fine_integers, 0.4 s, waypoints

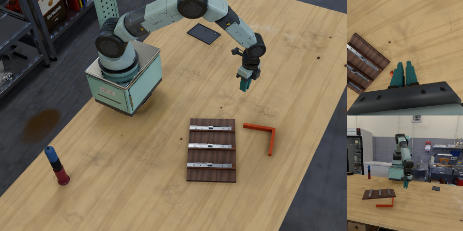R 458 192 121, -9 -7 -99, 19 98 -8, 10. Camera 917 -1001 1465, -37 53 -77, 86 51 -6
45777,19230,12064,-2938,-30420,1162,1046

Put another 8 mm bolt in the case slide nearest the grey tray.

39140,32465,10085,372,-30456,1384,1046
